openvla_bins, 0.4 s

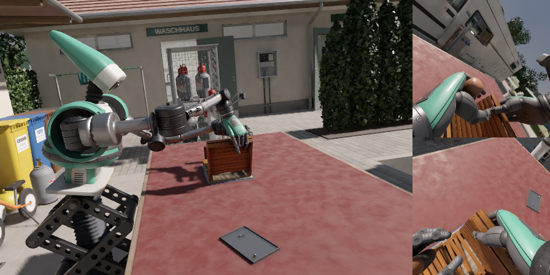R 140 31 1214, 6 77 63, 55 51 -67, 0, tips 27 47 124, 19 72 123, 3 52 126, -12 55 121, -28 103 103. L 163 -16 1272, 2 30 -95, -100 7 0, 36, tips 12 -12 125, 21 -62 126, 4 -63 125, -13 -63 121, -27 -65 109. Base. Camera 481, -9 -97 -22

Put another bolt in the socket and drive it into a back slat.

128 128 128 128 128 128 0 128 128 128 128 128 128 128 128 128 128 128 128 128 128 128 128 128 128 129 128 128 64 128 128 128 128 128 128 128 128 128 128 128 128 128 128 128 128 128 128
